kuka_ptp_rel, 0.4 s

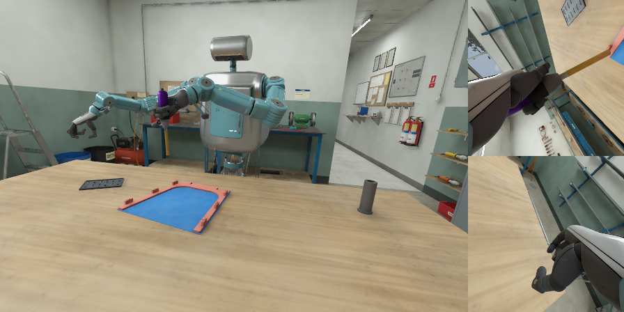R joints 40 58 -21 77 38 -67 38, 554 -567 153, 2 -1 -100, 82 -57 2, 21, tips 17 22 107, 17 72 107, 7 43 74. L joints 71 17 -62 91 19 -54 -32, 674 24 302, 88 24 -40, -23 97 6, 0, tips 64 -96 79, 21 -34 81, 5 -30 67. Torso joints 305. Base. Camera 1193 523 353, -89 -39 -24, -41 91 4

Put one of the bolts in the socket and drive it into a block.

R: PTP_REL {A1 -3.82, A2 -2.00, A3 8.43, A4 3.05, A5 -2.58, A6 -2.21, A7 -2.13}
R: GRIP(21.3)
L: PTP_REL {A1 -2.55, A2 -0.85, A3 4.42, A4 3.66, A5 -2.46, A6 -3.06, A7 -2.92}
L: GRIP(0.5)
SET_torso({t1 -40.4})
